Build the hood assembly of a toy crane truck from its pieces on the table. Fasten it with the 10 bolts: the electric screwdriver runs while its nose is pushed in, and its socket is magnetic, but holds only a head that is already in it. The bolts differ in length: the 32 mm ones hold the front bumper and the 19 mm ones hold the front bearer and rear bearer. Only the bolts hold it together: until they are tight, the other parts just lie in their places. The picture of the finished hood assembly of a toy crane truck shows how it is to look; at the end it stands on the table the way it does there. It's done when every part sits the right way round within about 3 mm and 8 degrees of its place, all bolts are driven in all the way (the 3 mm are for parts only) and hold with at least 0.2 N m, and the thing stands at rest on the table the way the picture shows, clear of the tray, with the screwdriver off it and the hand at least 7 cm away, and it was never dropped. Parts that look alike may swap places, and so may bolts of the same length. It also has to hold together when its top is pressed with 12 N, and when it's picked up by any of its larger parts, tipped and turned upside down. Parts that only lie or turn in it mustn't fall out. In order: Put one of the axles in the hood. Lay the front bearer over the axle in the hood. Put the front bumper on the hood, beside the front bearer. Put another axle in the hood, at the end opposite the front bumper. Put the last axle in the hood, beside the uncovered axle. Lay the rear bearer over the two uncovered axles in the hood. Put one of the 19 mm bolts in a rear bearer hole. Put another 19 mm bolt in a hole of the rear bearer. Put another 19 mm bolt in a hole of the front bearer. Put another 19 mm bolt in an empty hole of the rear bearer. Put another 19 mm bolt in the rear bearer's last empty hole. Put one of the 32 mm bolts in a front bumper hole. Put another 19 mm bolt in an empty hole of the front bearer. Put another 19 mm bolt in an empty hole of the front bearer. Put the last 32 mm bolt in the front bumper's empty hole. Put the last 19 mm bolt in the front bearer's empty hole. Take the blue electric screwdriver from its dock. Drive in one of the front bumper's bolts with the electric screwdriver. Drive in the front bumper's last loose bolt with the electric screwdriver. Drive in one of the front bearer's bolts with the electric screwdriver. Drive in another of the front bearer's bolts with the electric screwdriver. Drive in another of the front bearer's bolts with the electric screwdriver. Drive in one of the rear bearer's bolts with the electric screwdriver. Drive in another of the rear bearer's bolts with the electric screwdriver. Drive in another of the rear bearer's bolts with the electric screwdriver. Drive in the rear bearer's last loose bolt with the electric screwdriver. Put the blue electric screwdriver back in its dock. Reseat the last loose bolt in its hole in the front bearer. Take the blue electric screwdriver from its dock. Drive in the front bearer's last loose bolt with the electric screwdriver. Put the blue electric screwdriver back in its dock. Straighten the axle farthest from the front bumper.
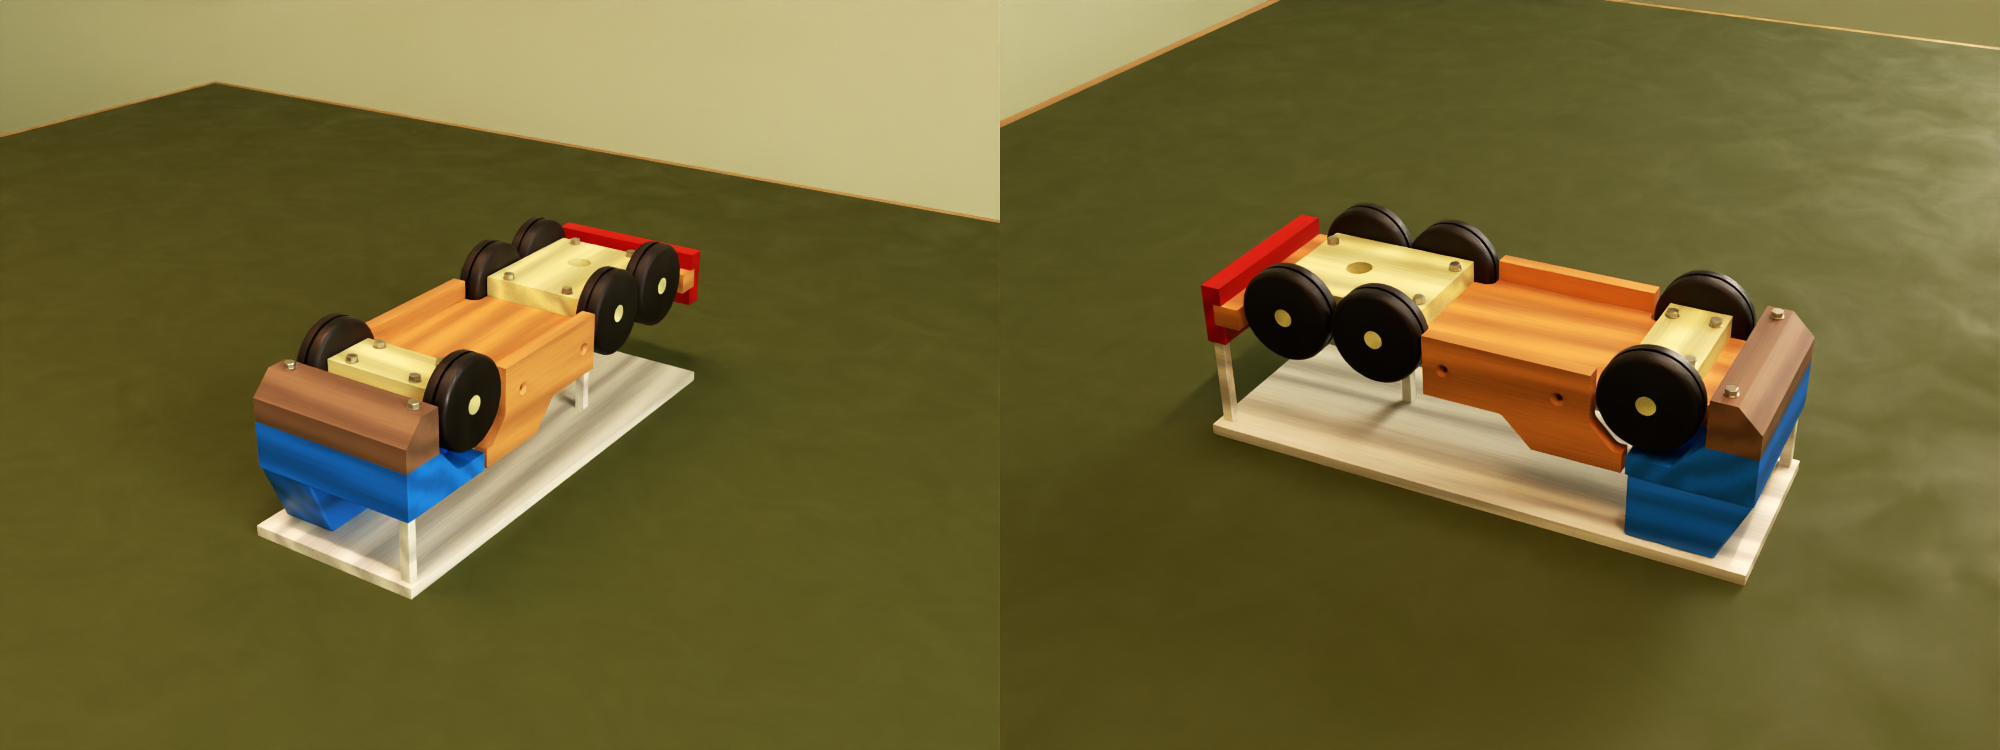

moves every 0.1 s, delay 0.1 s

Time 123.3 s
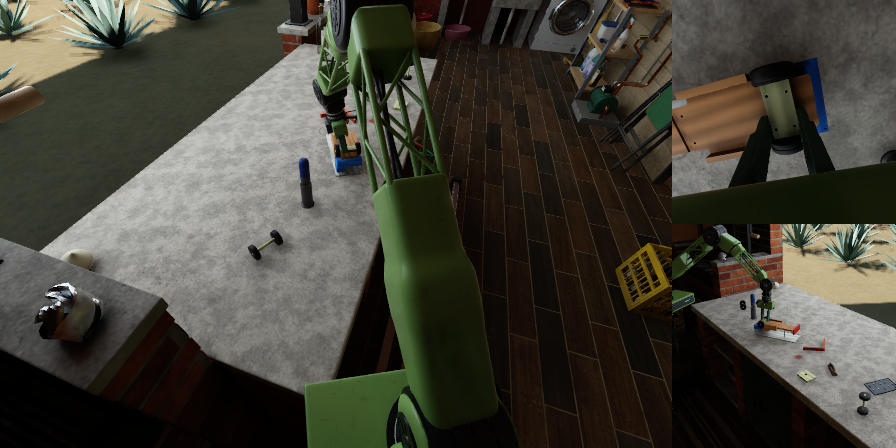C547 R502664497522598504518500402031e509529407 E492548

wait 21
R501501500500500500515
R501501500500500500507
hold
hold
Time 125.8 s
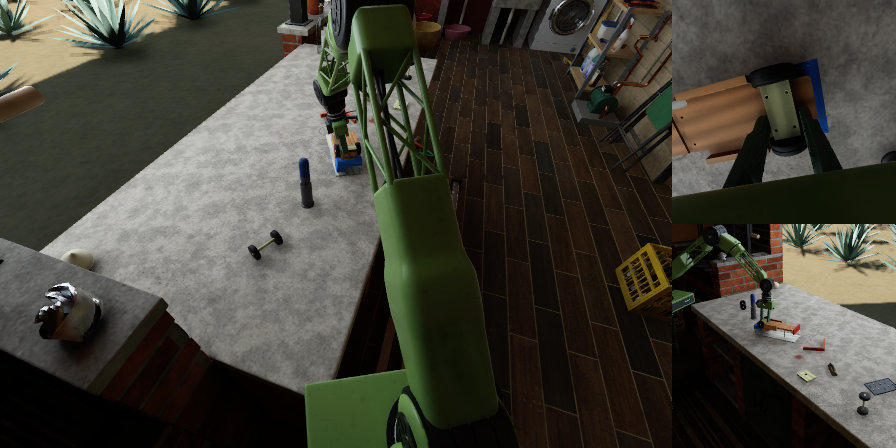C547 R502664497522598504518500402038e509529407 E492548

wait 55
R500499500
R500495500
R500488500
R500479500
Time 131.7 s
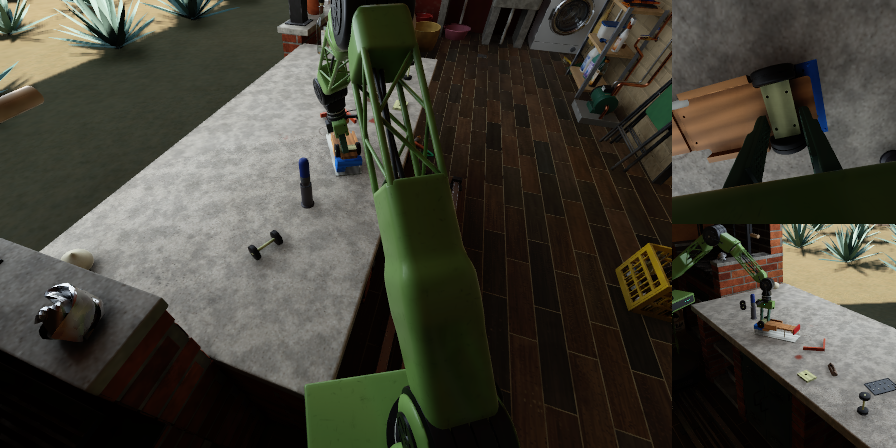C547 R502660497522598504518500402038e509528406 E492548

R501473500501501501540
R502470502502502503540
R505470506503504506540
R510476513505509511540
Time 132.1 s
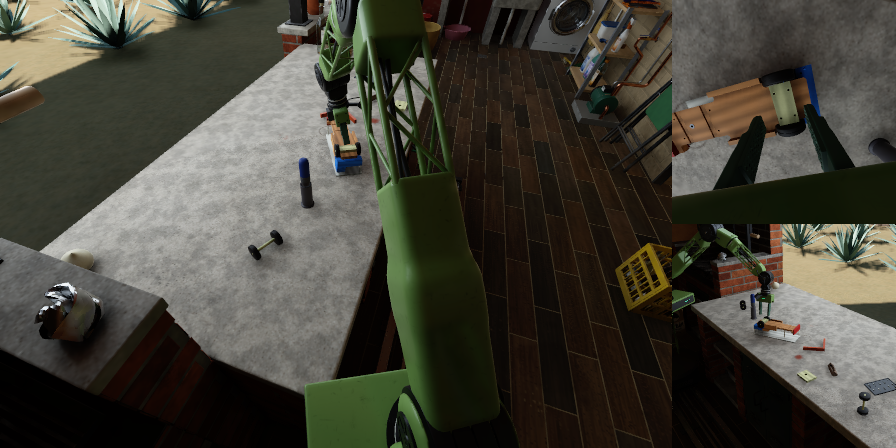C547 R503649498517598506514504401065e513521401 E492548

R515481520507514516539
R521487525507519520500
R524493528507521522500
R526498530508522522500
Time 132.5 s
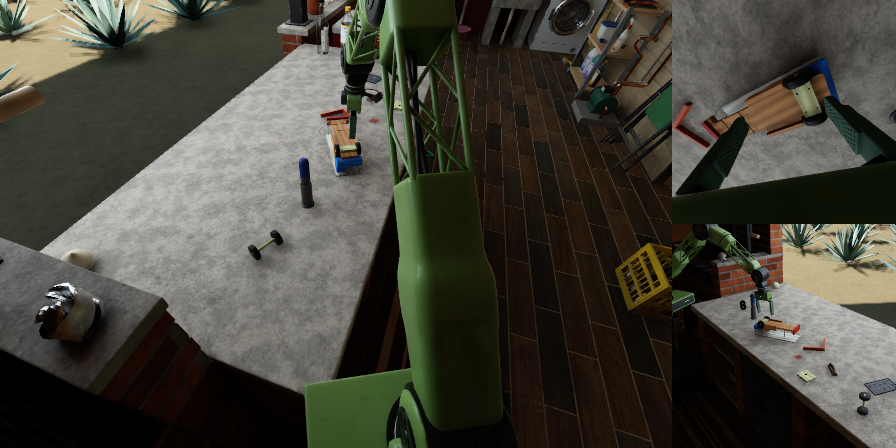C547 R511643509492599515485513402104e526519401 E492548

R527503531508523522500
R528509532508524521500
R530515533507525520500
R531521533506525518500
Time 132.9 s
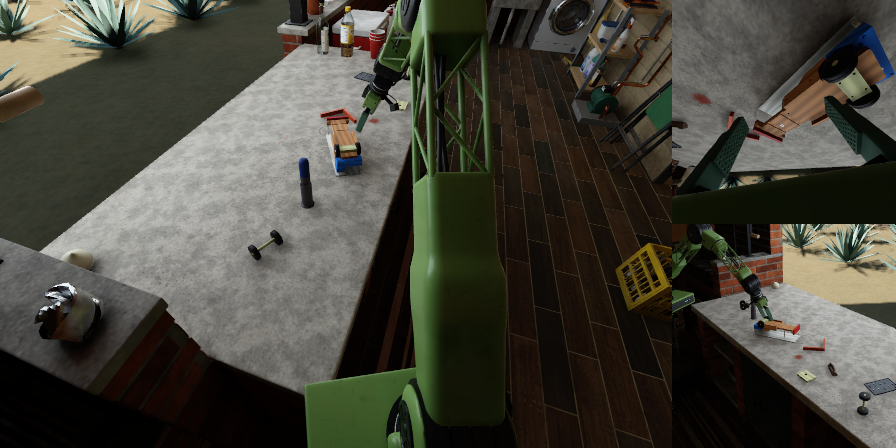C547 R525647524470589534443512419104e541524406 E492548

R531528531505524516500
R526535526504521513500
R520539520502517510500
R513538512500511506500
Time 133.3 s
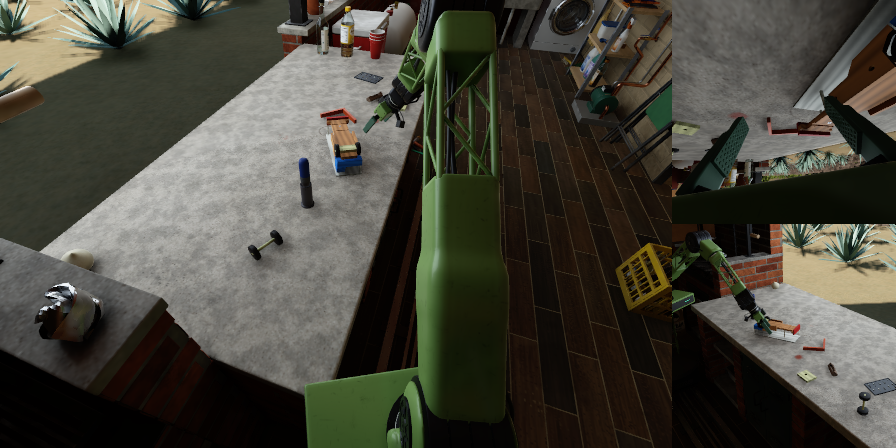C547 R534660534466582546422503437104e550536414 E492548

R507532506499505503500
R502521502499502501500
R501513501
R500506500500501500500
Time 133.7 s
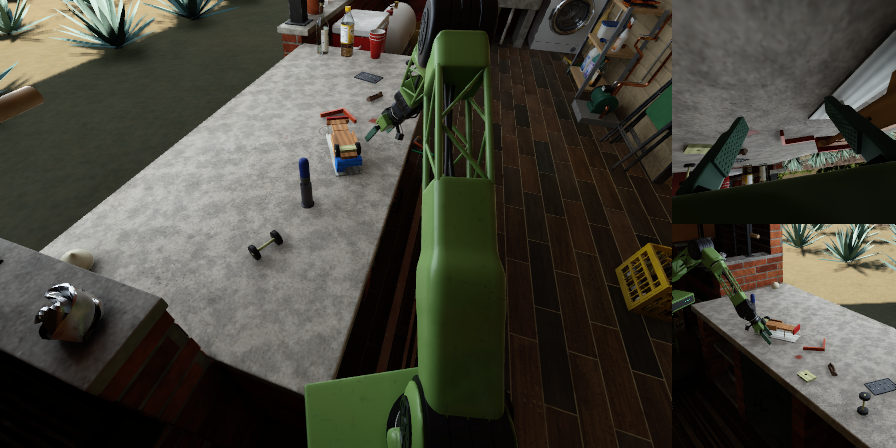C547 R536670536466582546419500441104e551543419 E492548

hold
hold
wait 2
B501500500
B505498501
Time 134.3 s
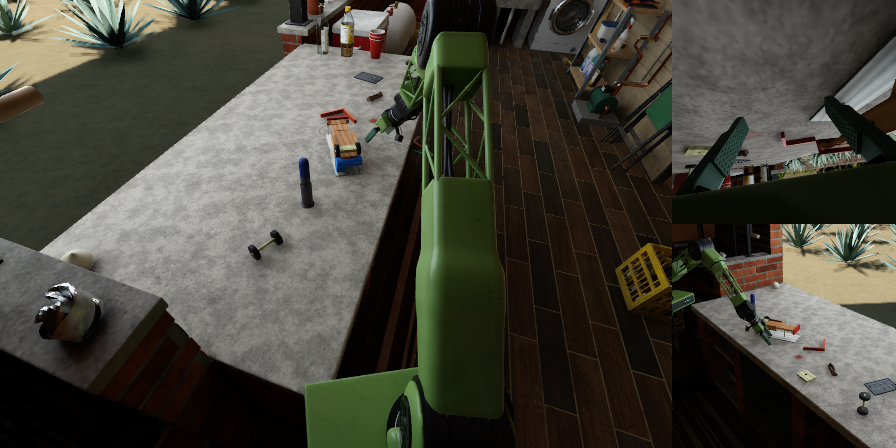C547 R536670536467582547419500441104e551543419 E492548

B513493502
B522489503
B530485503
B536481504
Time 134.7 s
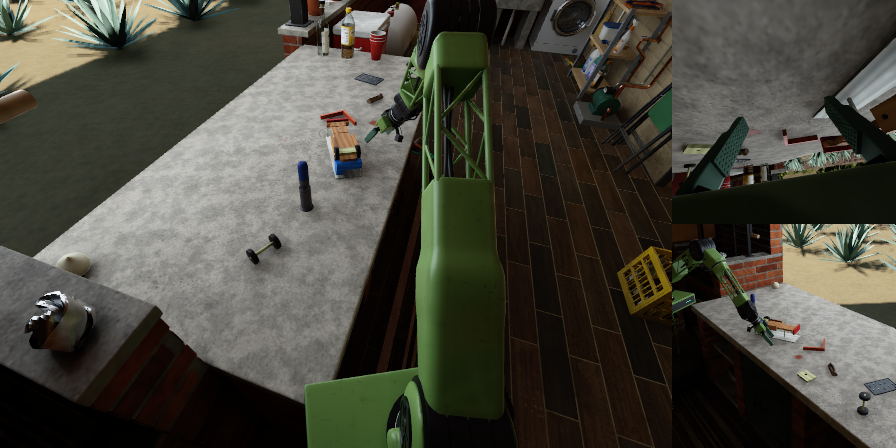C547 R536670536467582547419500441104e551543419 E492548

B542478505
B547475506
B552472507
B556470508
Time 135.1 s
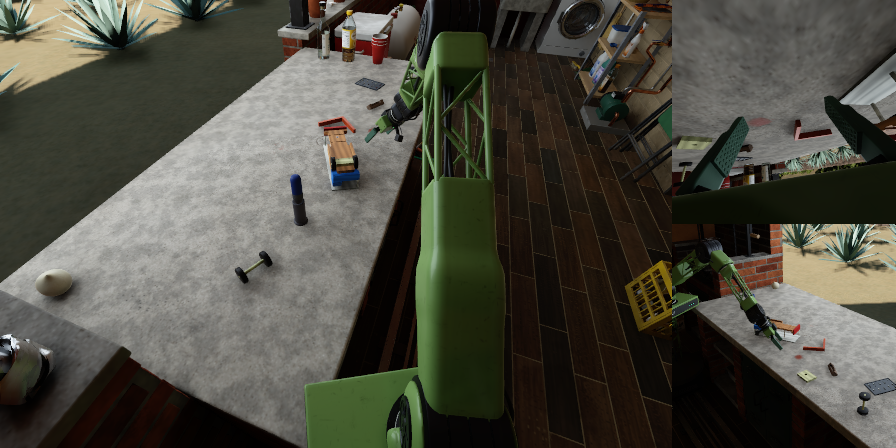C547 R536670536467582547419500441104e552543422 E492548

B559468508
B560466508
B560466507
B559467507
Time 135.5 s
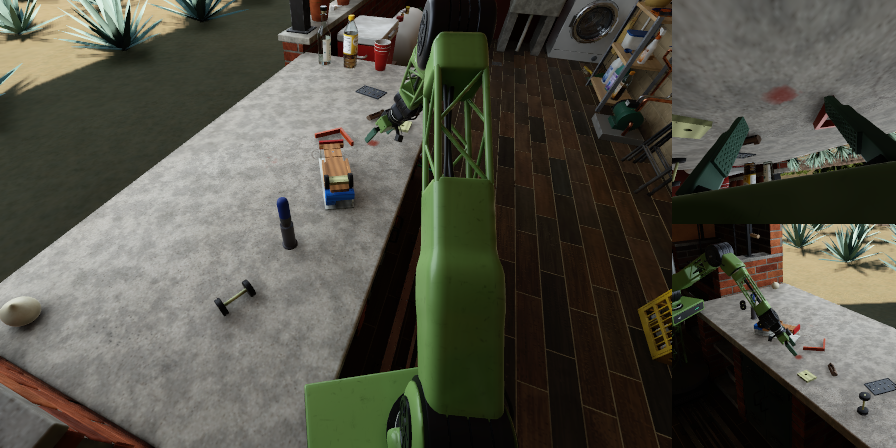C547 R536670536467582547419500441104e552543422 E492548

B556467508
B553468508
B550470507
B546473506
